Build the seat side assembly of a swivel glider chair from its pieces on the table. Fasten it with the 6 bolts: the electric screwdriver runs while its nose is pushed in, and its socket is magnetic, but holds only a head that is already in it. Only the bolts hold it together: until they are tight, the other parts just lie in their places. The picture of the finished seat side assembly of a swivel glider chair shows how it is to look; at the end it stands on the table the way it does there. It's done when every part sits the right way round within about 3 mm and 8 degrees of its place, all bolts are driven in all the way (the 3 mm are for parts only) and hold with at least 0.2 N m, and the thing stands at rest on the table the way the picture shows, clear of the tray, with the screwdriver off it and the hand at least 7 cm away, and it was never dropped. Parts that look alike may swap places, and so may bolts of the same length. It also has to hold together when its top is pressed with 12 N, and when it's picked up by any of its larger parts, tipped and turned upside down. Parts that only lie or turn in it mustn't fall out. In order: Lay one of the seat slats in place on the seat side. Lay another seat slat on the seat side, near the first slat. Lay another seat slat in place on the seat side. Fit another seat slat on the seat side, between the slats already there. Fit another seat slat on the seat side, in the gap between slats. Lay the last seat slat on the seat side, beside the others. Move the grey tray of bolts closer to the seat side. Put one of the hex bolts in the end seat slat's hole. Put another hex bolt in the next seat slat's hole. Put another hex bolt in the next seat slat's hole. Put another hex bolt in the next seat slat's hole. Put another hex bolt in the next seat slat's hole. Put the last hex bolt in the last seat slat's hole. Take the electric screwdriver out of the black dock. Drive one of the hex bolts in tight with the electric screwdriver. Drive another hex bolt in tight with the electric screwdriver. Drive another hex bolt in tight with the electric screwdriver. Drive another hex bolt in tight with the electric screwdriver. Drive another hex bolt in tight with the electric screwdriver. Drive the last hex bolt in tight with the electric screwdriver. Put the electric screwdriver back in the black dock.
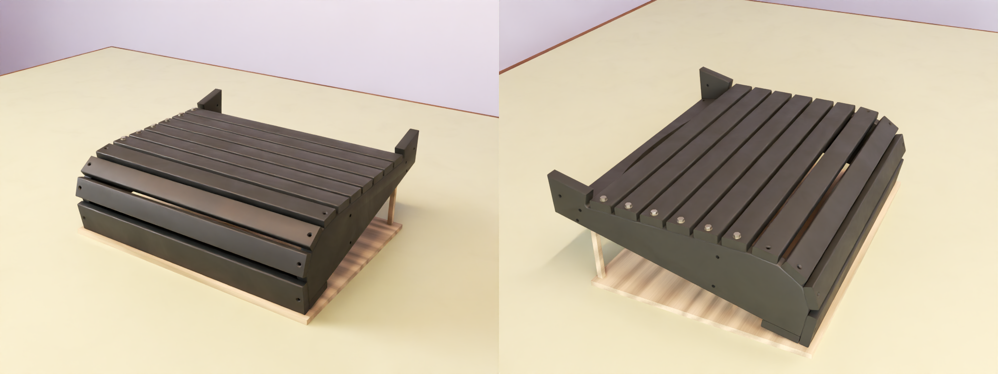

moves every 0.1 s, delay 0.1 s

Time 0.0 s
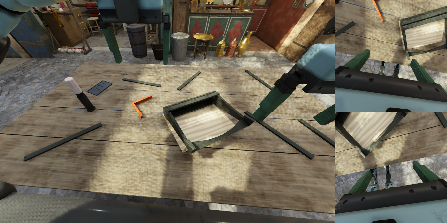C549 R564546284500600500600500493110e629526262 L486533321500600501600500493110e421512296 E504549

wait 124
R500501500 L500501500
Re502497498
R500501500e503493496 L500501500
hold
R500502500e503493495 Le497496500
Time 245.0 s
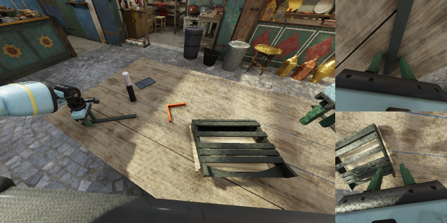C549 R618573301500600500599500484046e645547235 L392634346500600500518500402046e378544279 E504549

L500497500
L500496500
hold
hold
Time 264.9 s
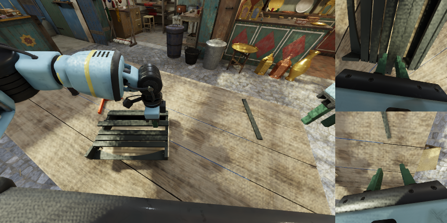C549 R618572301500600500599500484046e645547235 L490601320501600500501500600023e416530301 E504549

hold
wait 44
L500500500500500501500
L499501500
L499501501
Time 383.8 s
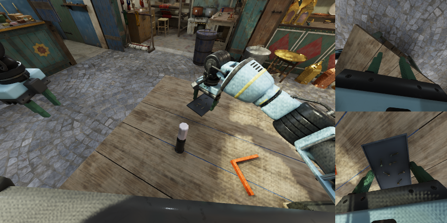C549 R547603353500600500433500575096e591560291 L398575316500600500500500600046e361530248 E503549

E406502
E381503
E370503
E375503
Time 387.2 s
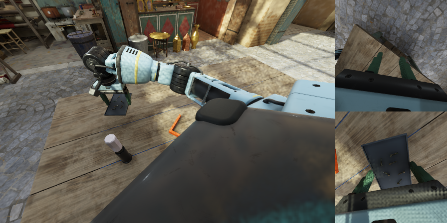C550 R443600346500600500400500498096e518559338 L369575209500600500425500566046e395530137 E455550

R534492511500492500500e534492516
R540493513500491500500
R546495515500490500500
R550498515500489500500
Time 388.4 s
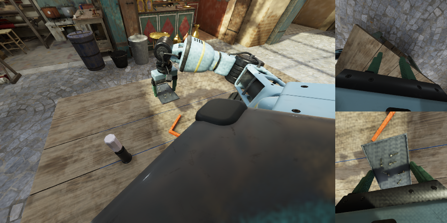C551 R501598365500600500412500453096e573555347 L369575209500600500425500566046e395530137 E455550

R549497516500490499500
R549498516500490499500
R549499516500489500500
R549497516500489500500
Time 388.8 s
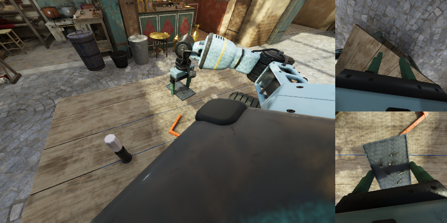C551 R522599372501600500420500440096e590551342 L369575209500600500425500566046e395530137 E455550

R550496516500489500500
R550497516500489500500
R550498516500490500500
R549498515500490499500
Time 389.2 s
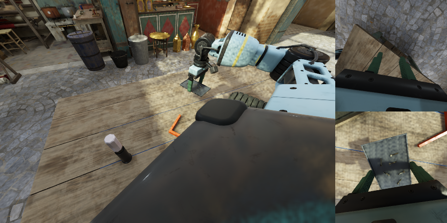C551 R544599379500600499432500427096e604545334 L369575209500600500425500566046e395530137 E455550

R549498516501489499500
R549498516501489500500
R550498516500489500500
R550498516500489500500
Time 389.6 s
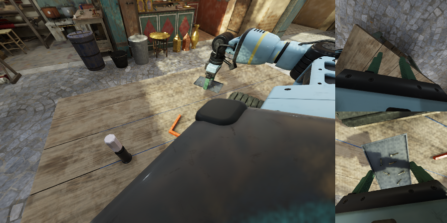C551 R565600386500600500445500417096e613540327 L369575209500600500425500566046e395530137 E455550

R550498516500489500500
R550498515500489499500
R550497516501489499500
R549497516501490500500
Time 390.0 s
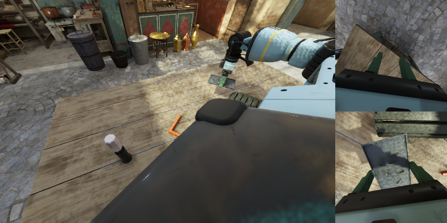C551 R586600393500600500459500409096e616536323 L369575209500600500425500566046e395530137 E455550

R550498515500490500500
R550499515500489499500
R550498516500488499500
R549497516500489500500
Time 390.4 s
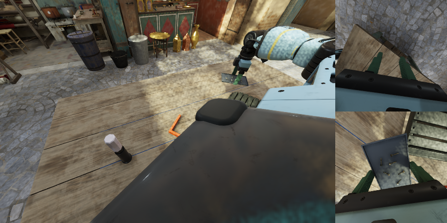C551 R608601400500600500475500403096e616537324 L369575209500600500425500566046e394530137 E455550

R540497513500491500500
R528498509500494499500
R520498507501495499500
R519498506501496499500
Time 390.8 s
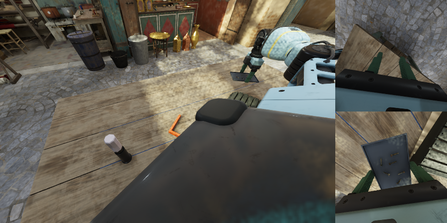C551 R623601405500600500487500401096e610542329 L369575209500600500425500566046e394530136 E455550

R519497506500496500500
R515497505500497500500e460503527
R506498501499498500500e462495523
hold
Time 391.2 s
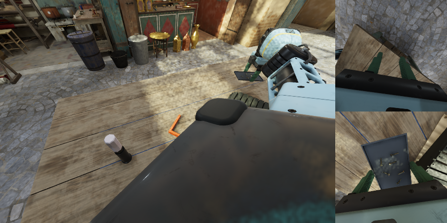C551 R631601408500600500492500400096e599545337 L368575209499600500425499566046e394530136 E455550

hold
hold
hold
R499497500500499500500
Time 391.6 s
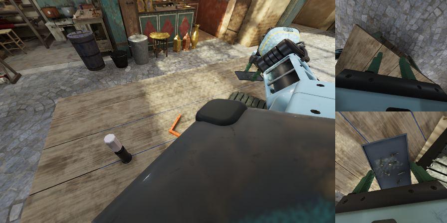C551 R631600407500600499492499400096e594543340 L369574209499600500425499566046e395530136 E455550

hold
hold
hold
hold
R499497500e494497503
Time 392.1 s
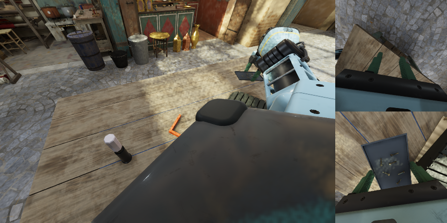C551 R631600407500600499493499400096e594543340 L369574209500600500425500566046e395530136 E455550

hold
hold
hold
R500497499
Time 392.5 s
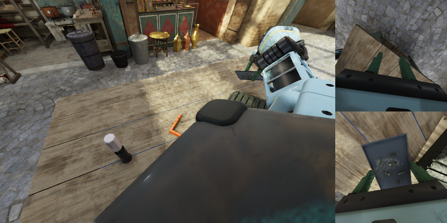C551 R632599407500600500493500400096e593542341 L369573209499600500425499566046e395530136 E455550

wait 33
R498497500 B499499500
R497497500 B498498500
R497497500 B497498500
R498496500 B498498500
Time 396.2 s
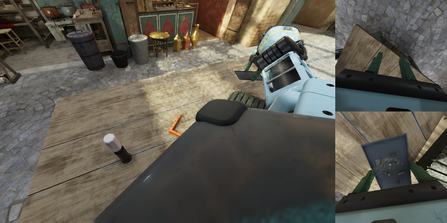C551 R631599407500600499493499400096e592541341 L369573209500600500425500566046e395530136 E455550

R498496499
hold
hold
hold
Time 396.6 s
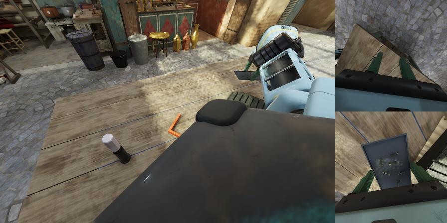C551 R630600407500600500493500400096e589540342 L369573209499600500425500566046e395530136 E455550

hold
hold
hold
hold
hold
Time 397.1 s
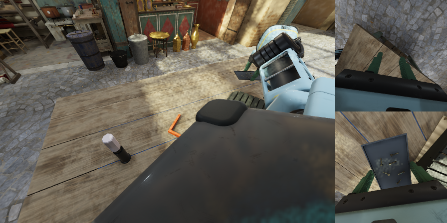C551 R630599407500600499493499400096e589540342 L369573209500600500425500566046e395530136 E455550

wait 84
R498496501
R494496504
R490495508501500500500
R485495511e502506499
R479495512501501500500e504508498
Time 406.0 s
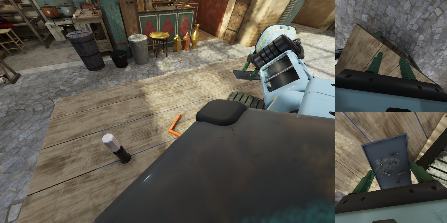C551 R628599409500600500493500400096e590541342 L369573209500600500425500566046e395530136 E455550

R475495512501501500500e507509497
R472494511
R471495508
R469495505
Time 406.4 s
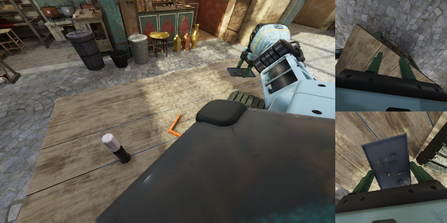C551 R618598414500600501492501400096e592544341 L369572208499600500425499566046e395530136 E455550

R471496500
R474497498499499501500
R479497497
R484497498e502505498
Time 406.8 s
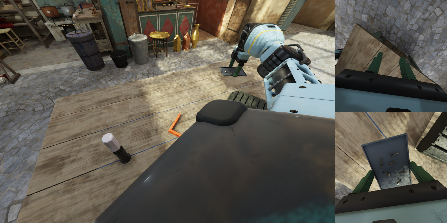C551 R606597415500600500493500400096e596546339 L369572208500600500425500566046e395530136 E455550

R492496497
R497497498
hold
hold
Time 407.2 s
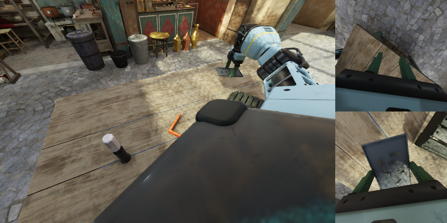C551 R601598415500600500493500400096e597549338 L369573209500600500425500566046e395530136 E455550

hold
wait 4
R497496499500499500500
R493496498500498500500
R487497497500496500500
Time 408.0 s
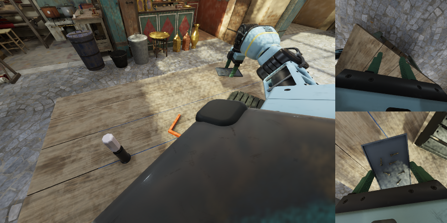C551 R600598415500600500494500400096e597549338 L369573209500600500425500566046e395530136 E455550

R482497496500494500500
R474497496500491500500
R467496495500489500500
R461496494500488500500
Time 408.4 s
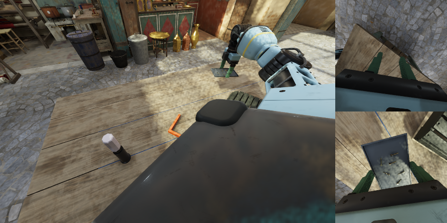C551 R591598414500600500505500400096e599549337 L369573209500600500425500566046e395530136 E455550

R458497494500487500500
R456498494500486500500
R455498494500485500500
R456497493500486500500
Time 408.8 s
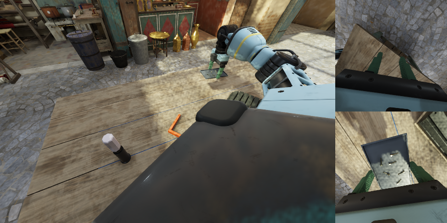C551 R573598411501600500525500403096e597551338 L369573209500600500425500566046e395530136 E455550

R456496492500486500500
R456496491500486500500
R457497491500486500500
R457498489500486501500
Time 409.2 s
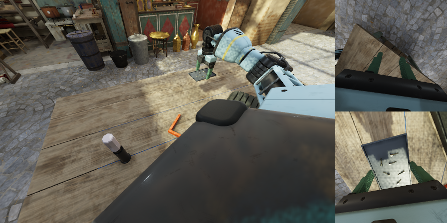C551 R555598408501600500545500410096e591554340 L369573209500600500425500566046e395530136 E455550

R458497487500486501500
R459497485500486500500
R460497484500485500500
R460497482500485500500
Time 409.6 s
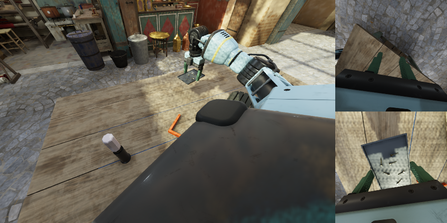C551 R537599403501600500563500422096e584557343 L369573209500600500425500566046e395530136 E455550

R461497480500486500500
R460497480500486500500
R460497480500486500500
R460496480500486501500
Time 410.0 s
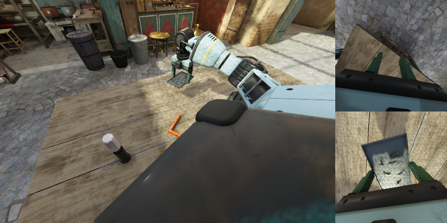C551 R520599395501600500578500437096e577559345 L369573209500600500425500566046e395530136 E455550

R461497480500486501500
R461497480500486500500
R461497479500486500500
R462497477500486500500e477497503
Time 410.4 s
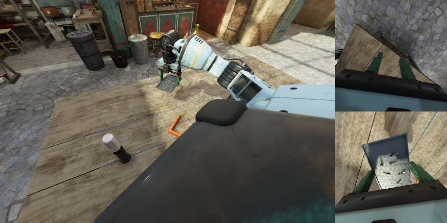C551 R503599386501600501589500455096e568562346 L369573209500600500425500566046e395530136 E455550

R464497475500486500500
R466496473500486500500e480497502
R467497471500486500500e481493502
R468497470500486500500
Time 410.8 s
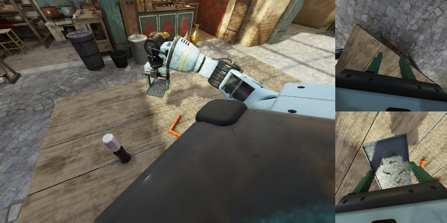C551 R488599375501600501597499475096e558561347 L369573209500600500425500566046e395530136 E455550

R468496469500485501500
R469498468499485500500e477500499
R469496468500486500500e477492500
R469496468500486500500
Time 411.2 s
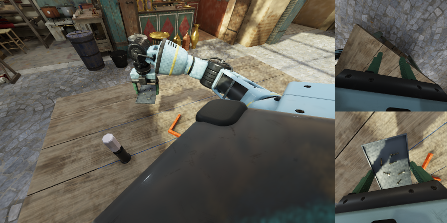C551 R474599362501600500600499497096e549560347 L369573209500600500425500566046e395530136 E455550

R470496469500487500500
R472498471500487500500
R475498474500488501500
R480497478500491501500
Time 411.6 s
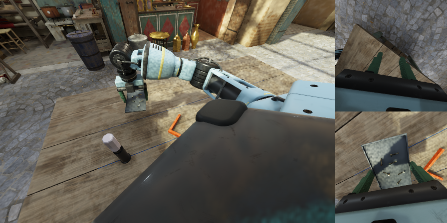C551 R462599349501600501599499517096e538559345 L369573209500600500425500566046e395530136 E455550

R485497482500493500500
R490497488500495500500
R494497493500497500500
R497497497
